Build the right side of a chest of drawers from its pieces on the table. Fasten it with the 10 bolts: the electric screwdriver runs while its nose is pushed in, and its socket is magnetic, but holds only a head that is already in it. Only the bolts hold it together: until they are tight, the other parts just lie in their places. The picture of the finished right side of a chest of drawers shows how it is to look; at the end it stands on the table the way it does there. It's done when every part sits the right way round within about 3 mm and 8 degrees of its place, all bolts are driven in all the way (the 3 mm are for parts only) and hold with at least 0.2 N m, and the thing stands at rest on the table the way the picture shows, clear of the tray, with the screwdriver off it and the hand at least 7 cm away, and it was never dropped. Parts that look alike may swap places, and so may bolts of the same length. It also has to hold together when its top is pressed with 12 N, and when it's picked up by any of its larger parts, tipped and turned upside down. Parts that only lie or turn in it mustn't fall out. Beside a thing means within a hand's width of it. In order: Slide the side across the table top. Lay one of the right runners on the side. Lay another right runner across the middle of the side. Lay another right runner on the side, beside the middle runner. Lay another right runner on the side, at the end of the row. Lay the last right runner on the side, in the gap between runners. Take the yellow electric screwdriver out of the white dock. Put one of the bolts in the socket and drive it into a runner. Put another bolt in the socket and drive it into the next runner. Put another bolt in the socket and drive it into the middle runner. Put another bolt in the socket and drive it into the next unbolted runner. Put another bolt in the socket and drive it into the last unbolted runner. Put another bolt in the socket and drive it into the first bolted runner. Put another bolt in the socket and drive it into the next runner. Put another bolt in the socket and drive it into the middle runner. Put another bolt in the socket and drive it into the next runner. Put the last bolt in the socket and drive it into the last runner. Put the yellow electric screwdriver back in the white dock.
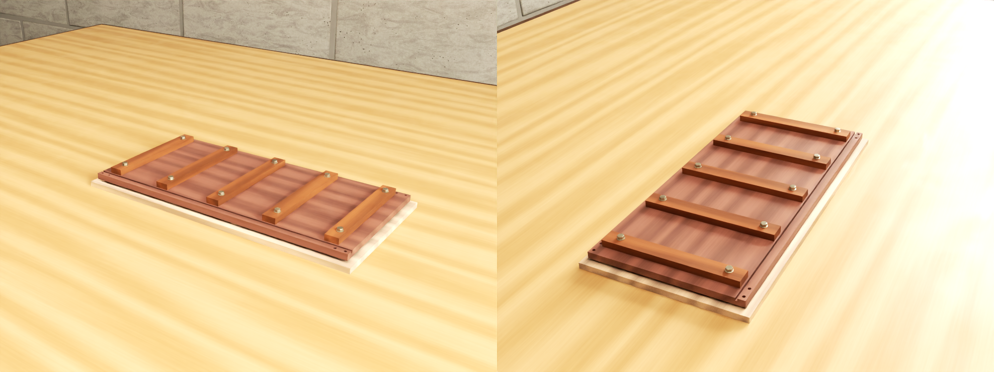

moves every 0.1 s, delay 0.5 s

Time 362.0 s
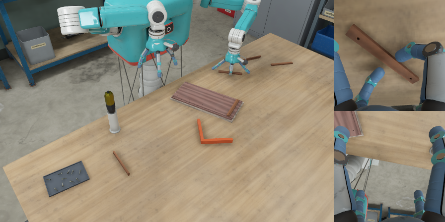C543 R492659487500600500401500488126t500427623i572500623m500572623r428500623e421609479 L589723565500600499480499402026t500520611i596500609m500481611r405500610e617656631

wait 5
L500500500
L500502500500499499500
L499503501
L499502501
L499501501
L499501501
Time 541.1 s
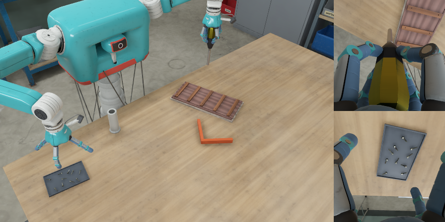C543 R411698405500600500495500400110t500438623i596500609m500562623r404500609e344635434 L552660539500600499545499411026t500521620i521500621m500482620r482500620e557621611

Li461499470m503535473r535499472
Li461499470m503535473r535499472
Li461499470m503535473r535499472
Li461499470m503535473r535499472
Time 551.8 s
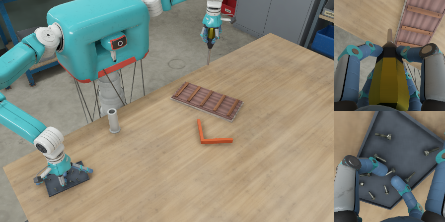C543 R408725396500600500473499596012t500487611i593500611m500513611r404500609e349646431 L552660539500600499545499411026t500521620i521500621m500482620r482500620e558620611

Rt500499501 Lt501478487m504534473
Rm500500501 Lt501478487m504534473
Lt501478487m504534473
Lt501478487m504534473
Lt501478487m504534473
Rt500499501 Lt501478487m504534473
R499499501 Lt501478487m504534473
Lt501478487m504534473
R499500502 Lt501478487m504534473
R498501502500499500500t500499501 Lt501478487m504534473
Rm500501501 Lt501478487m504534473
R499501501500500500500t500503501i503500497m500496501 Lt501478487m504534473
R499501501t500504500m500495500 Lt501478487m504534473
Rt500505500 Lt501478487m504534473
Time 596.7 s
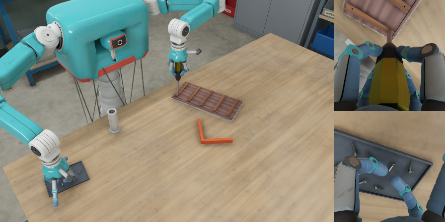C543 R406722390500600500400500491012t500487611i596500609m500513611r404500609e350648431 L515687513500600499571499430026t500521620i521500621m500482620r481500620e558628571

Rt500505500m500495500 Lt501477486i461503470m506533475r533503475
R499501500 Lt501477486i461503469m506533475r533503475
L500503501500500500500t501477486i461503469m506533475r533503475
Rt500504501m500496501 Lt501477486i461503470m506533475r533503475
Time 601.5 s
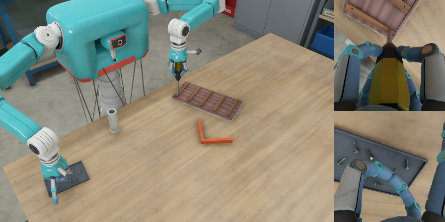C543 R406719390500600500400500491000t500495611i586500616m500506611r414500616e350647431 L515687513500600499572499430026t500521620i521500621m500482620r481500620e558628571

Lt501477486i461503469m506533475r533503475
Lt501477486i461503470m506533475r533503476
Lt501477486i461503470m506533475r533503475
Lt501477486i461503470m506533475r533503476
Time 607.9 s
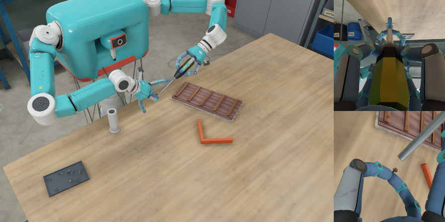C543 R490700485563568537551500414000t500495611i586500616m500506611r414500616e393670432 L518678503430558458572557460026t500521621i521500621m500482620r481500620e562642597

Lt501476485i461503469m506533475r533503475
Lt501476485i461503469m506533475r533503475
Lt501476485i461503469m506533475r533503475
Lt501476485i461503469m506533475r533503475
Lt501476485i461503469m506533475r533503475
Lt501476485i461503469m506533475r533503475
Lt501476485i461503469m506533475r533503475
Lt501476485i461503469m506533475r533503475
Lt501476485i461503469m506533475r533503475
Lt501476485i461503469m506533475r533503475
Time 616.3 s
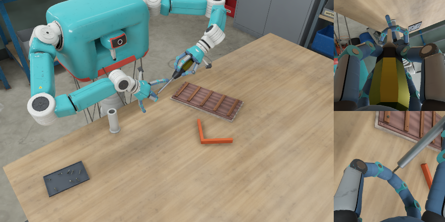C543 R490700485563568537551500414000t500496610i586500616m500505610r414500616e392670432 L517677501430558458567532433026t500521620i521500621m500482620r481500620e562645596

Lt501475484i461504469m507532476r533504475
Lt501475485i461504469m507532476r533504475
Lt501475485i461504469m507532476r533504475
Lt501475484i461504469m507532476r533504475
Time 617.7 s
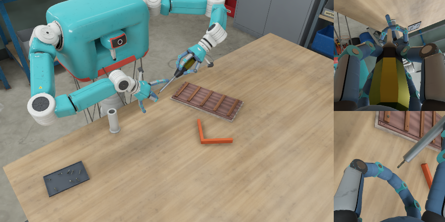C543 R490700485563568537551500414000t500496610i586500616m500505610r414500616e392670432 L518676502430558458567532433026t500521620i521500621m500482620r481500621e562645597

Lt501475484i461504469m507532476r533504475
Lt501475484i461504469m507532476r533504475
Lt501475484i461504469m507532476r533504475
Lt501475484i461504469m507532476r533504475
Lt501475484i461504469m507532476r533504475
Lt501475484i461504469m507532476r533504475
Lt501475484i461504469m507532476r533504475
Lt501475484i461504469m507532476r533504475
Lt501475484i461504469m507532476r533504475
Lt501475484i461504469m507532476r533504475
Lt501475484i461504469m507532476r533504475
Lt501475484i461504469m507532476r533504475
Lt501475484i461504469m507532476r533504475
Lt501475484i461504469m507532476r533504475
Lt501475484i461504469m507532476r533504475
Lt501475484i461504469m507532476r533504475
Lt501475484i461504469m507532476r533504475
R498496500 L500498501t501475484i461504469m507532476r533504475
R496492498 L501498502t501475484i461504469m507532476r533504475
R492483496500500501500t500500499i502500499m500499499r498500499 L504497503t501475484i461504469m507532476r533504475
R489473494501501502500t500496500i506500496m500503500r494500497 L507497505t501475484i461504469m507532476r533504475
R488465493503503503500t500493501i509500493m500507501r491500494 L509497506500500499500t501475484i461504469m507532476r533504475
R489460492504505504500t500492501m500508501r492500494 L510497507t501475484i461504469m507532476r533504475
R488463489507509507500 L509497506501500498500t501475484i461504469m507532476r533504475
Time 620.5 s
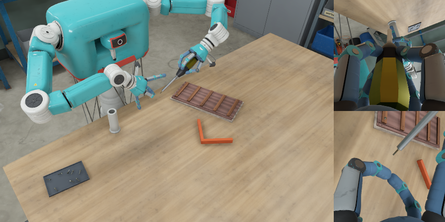C543 R487693482562569537550502413000t500494610i590500614m500506610r410500614e389664430 L521676504430558458567533433026t500521620i521500621m500482620r481500621e562645599

R475497470518530519500 L500493500505501489500t501475484i461504469m507532476r533504475
R474497469517531519500 L499493500505501489500t501475484i461504469m507532476r533504475
R473499469517531519500 L500495501505501490500t501475484i461504469m507532476r533504475
R473498468516532518500 L501494500505501490500t501475484i461504469m507532476r533504475
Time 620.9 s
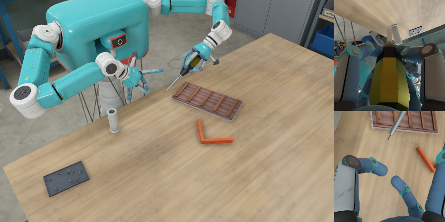C543 R480678475559573535529521407012t500487611i593500611m500513611r404500609e385655427 L525676506433562460568530433026t500521620i521500621m500482620r481500621e562643600

R473497469515533518500 L500493500505502490500t501475484i461504469m507532476r533504475
R472497470514533517500 L500493500504502490500t501475484i461504469m507532476r533504475
R473498470513533517500 L500494500504501490500t501475484i461504469m507532476r533504475
R474499471512534516500 L500495500505501489500t501475484i461504469m507532476r533504475
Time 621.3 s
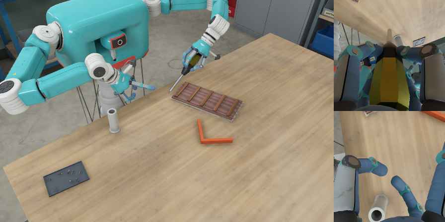C543 R469678462552579531479547414012t500487611i593500611m500513611r404500609e374649426 L525674506443574465571524434026t500521620i521500621m500482620r481500621e562636596

R474498471512535516500 L500495500505502489500t501475484i461504469m507532476r533504475
R474497470511535515500 L500494500505502490500t501475484i461504469m507532476r533504475
R474497470510536515500 L500494500505502490500t501475484i461504469m507532476r533504475
R474498470509536514500 L500494500505502490500t501475484i461504469m507532476r533504475
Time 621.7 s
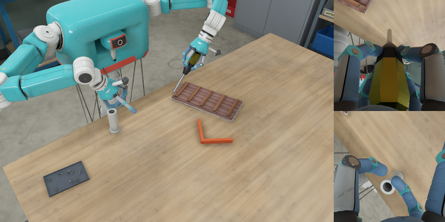C543 R459677450545585527437552443012t500487611i593500611m500513611r404500609e363643427 L526673506452583471573519434026t500521620i521500621m500482620r481500621e562631592

R475499469508537514500 L500494499505502490500t501475484i461504469m507532476r533504475
R476502469507537513500 L500494499506501490500t501475484i461504469m507532476r533504475
R476507470506537513500 L500494500506501490500t501475484i461504468m507532476r533504475
R475514470506537512500e493495503 L500494500505502490500t501475484i461504468m507532476r533504475
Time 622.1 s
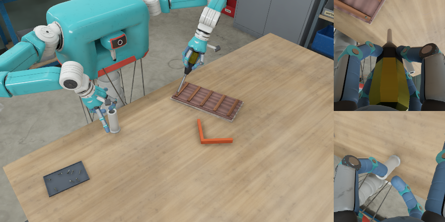C543 R446677436536591522407537499012t500487611i593500611m500513611r404500609e355638429 L527672505467592479574512433026t500521620i521500621m500482620r481500621e561627587

R475521470505536511500 L499494500505502490500t501475484i461504469m507532476r533504475
R475526469503536511500 L500495500505502491500t501475484i461504469m507532476r533504475
R475529470503537510500 L500498500505501493500t501475485i461504469m507532477r533504475
R475528471502537509500 L500500500503501495500t501475484i461504468m507532476r533504475
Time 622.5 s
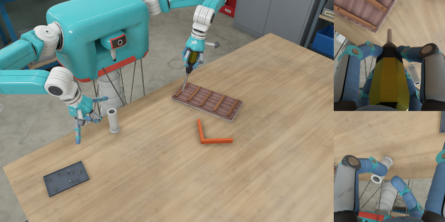C543 R435678423527595516416515553012t500487611i593500611m500513611r404500609e351634431 L527671505481597488573506432026t500521620i521500621m500482620r481500621e559623581

R474528470501537509500 L499502500501501497500t501475484i460504468m507532476r533504475
R475528470500537509500 L499504501t501475484i461504468m507532476r533504475
R477527470499538509500 L499505501500500499500t501475484i461504469m507532476r533504475
R478527472498536508500 L499505501t501475484i461504469m507532476r533504475
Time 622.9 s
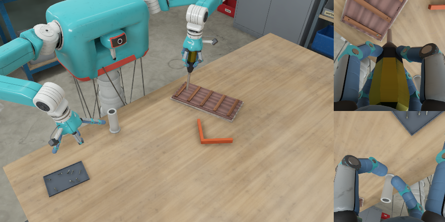C543 R425687409518598511455498589012t500487611i593500611m500513611r404500609e349634431 L528670505495600496572501431026t500521620i521500621m500482620r481500621e557619575

R479526475498533506500 L499505501t501475484i460504468m507532476r533504475
R482524481498526504500 L499505501t501475484i460504468m507532476r533504475
R488522487498518503500 L499504501t501475485i461504469m507532477r533504475
R494517494499510502500 L499502501t501475484i461504469m507532476r533504475
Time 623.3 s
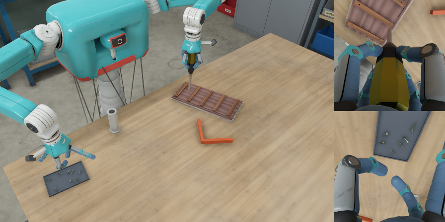C543 R414700396509599506510493599012t500487611i593500611m500513611r404500609e349637431 L528672505499600499571499430026t500521620i521500621m500482620r481500621e556619572

R498511498 L499500501t501475484i461504468m507532476r533504475
R499505500 Lt501475484i460504468m507532476r533504475
L499498501t501475484i461504468m507532476r533504475
Lt501475484i461504469m507532476r533504475
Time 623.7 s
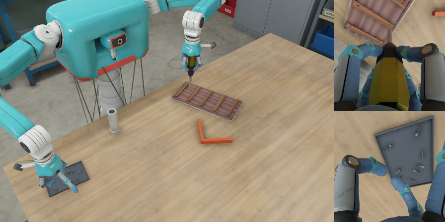C543 R406712385502600502555498583012t500487611i593500611m500513611r404500609e351642430 L528675505500600499571499430026t500521620i521500621m500482620r481500621e557620572

Lt501475484i461504469m507532476r533504475
Lt501475485i461504469m507532477r533504475
Lt501475484i460504468m507532476r533504475
Lt501475484i460504468m507532476r533504475
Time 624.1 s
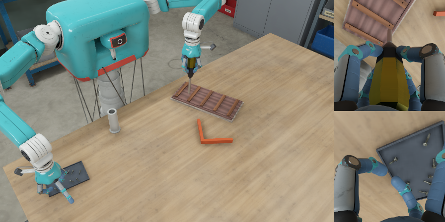C543 R404718383500600501562499578012t500487611i593500611m500513611r404500609e353645430 L528677505500600499572499430026t500521620i521500621m500482620r481500621e557621572

Lt501475485i461504469m507532477r533504475
Lt501475484i461504469m507532476r533504475
R499498501 Lt501475485i461504469m507532477r533504475
Lt501475484i460504468m507532476r533504475
Lt501475484i460504468m507532476r533504475
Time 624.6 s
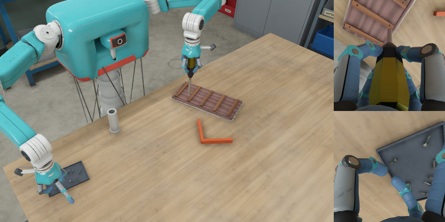C543 R404718383500600501562500578012t500487611i593500611m500513611r404500609e353645430 L528677505500600499571499430026t500521620i521500621m500482620r481500621e557621572

Lt501475485i461504469m507532477r533504475
Lt501475484i461504469m507532476r533504475
Lt501475485i461504469m507532477r533504475
Lt501475484i460504468m507532476r533504474
Lt501475484i460504468m507532476r533504474
Lt501475485i461504469m507532477r533504475
Lt501475484i461504469m507532476r533504475
Lt501475485i461504469m507532477r533504475
L500499500t501475484i460504468m507532476r533504474
L501502501t501475484i460504468m507532476r533504474
L502506501t501475485i461504469m507532477r533504475
L502507501t501475484i461504469m507532476r533504475
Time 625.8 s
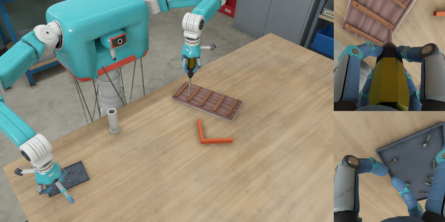C543 R404718383500600501562500578012t500487611i593500611m500513611r404500609e352645430 L528677505500600499572499430026t500521620i521500621m500482620r481500621e557621572

L501505501t501475485i461504469m507532477r533504475
L500502501t501475484i460504468m507532476r533504474
L500500501500500500500t501475484i460504468m507532476r533504474
Lt501475485i461504469m507532477r533504475
Lt501475484i461504469m507532476r533504474
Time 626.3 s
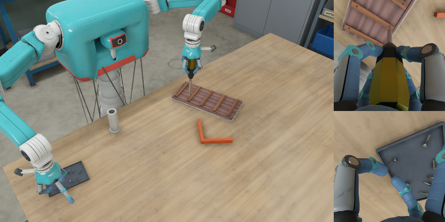C543 R404718383500600501562500578012t500487611i593500611m500513611r404500609e352645430 L529679505500600499571499430026t500521621i521500621m500482620r481500621e557622572

Lt501475485i461504469m507532477r533504475
Lt501475484i460504468m507532476r533504474
Lt501475484i460504468m507532476r533504474
Lt501475484i461504469m507532477r533504475
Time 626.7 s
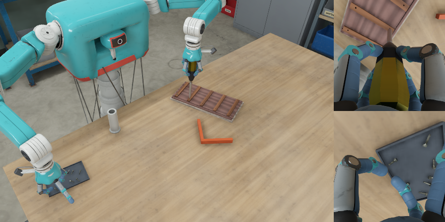C543 R404718383500600501562500578012t500487611i593500611m500513611r404500609e352645430 L529682505500600499572499430026t500521620i521500621m500482620r481500621e557623572

Lt501475484i461504469m507532476r533504474
Lt501475485i461504469m507532477r533504475
Lt501475484i460504468m507532476r533504474
Lt501475484i460504468m507532476r533504474
Lt501475484i461504469m507532477r533504475
Lt501475484i461504469m507532476r533504474
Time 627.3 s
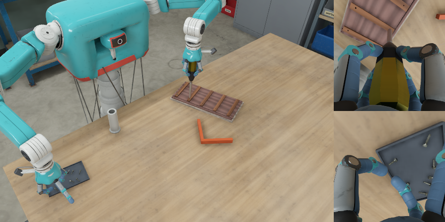C543 R404718383500600501562500578012t500487611i593500611m500513611r404500609e352645430 L529682505500600499572499430026t500521620i521500621m500482620r481500621e557623572

L499498501t501475485i461504469m507532477r533504475
L499499501t501475484i460504468m507532476r533504474
L499499501t501475484i460504468m507532476r533504474
L499499500t501475484i461504469m507532477r533504475
L499500500t501475484i461504469m507532476r533504474
L499501501t501475485i461504469m507532477r533504475
L499501501t501475484i461504468m507532476r533504474
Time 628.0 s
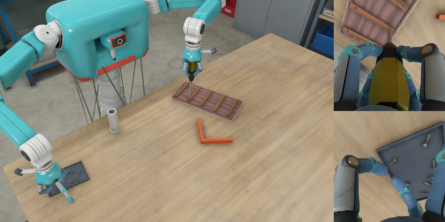C543 R404718383500600501562500578012t500487611i593500611m500513611r404500609e352645430 L529682505500600499572499430026t500521621i521500621m500482620r481500621e557623572

L499501501t501475484i460504468m507532476r533504474
L500500501t501475484i461504469m507532477r533504475
Lt501475484i461504469m507532476r533504474
Lt501475484i461504469m507532477r533504475
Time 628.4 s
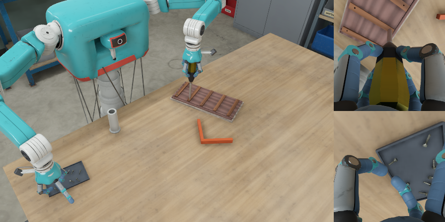C543 R404718383500600501562500578012t500487611i593500611m500513611r404500609e352645430 L529683505500600499572499430026t500521620i521500621m500482620r481500621e557624572

L499497501t501475484i460504468m507532476r533504474
Lt501475484i460504468m507532476r533504474
Lt501475484i461504469m507532477r533504475
Lt501475484i461504469m507532476r533504474
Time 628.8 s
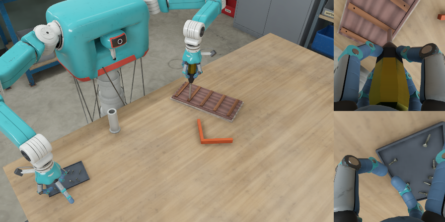C543 R404718383500600501562500578012t500487611i593500611m500513611r404500609e352645430 L529684505500600499571499430026t500521620i521500621m500482620r481500621e557625572

Lt501475484i461504469m507532477r533504475
Lt501475484i460504468m507532476r533504474
Lt501475484i460504468m507532476r533504474
Lt501475484i461504469m507532477r533504475
L499500501t501475484i461504469m507532476r533504474
L499503501t501475484i461504469m507532477r533504475
L499505501t501475484i461504469m507532476r533504474
L499505501t501475484i461504469m507532476r533504474
Lt501475485i461504470m507532477r533504475
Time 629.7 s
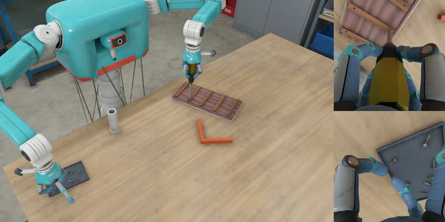C543 R404718383500600501562500578012t500487611i593500611m500513611r404500609e352645430 L529684505500600499572499430026t500521620i521500621m500482620r481500621e558625572

Lt501475484i461504470m507532477r533504475
L500503501t501475485i461504470m507532477r533504475
Lt501475485i461504470m507532477r533504475
Lt501475485i461504470m507532477r533504475
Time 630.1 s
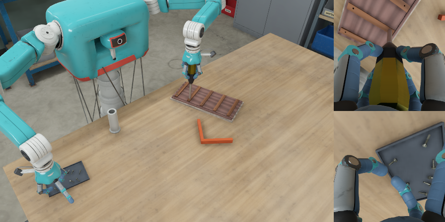C543 R404718383500600501562500578012t500487611i593500611m500513611r404500609e352645430 L529685505500600498572499430026t500521620i521500621m500482620r481500620e558625572

L499503501t501475484i461504469m507532476r533504474
Lt501475484i461504469m507532476r533504474
Lt501475484i461504470m507532477r533504475
Lt501475484i461504470m507532477r533504475e502512500
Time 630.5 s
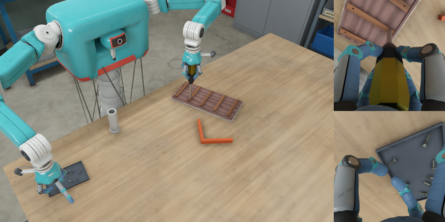C543 R404718383500600501562500578012t500487611i593500611m500513611r404500609e352645430 L529686505500600498572499430026t500521620i521500621m500482620r481500620e558626572

L500503501t501475485i461504470m507532477r533504475
L500504501t501475484i461504470m507532477r533504475
L499504501t501475484i461504469m507532476r533504474
Lt501475485i461504470m507532477r533504475
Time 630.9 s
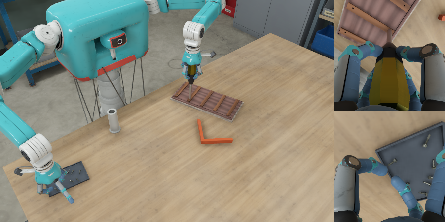C543 R404718383500600501562500578012t500487611i593500611m500513611r404500609e352645430 L529686505500600498572499430026t500521620i521500621m500482620r481500620e558626572

Lt501475484i461504470m507532477r533504475
L499504501t501475484i461504470m507532477r533504475
L499504501t501475485i461504470m507532477r533504475
Lt501475485i461504470m507532477r533504475
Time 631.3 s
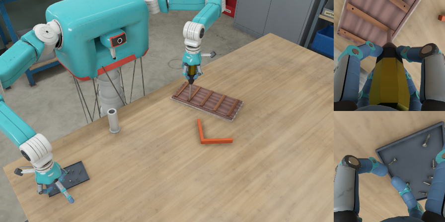C543 R404718383500600501562500578012t500487611i593500611m500513611r404500609e353645430 L529686505500600498572499430026t500521620i521500621m500482620r481500620e558628572

Lt501475484i461504470m507532477r533504475
L500504501t501475484i461504470m507532477r533504475
Lt501475485i461504470m507532477r533504475
Lt501475485i461504470m507532477r533504475
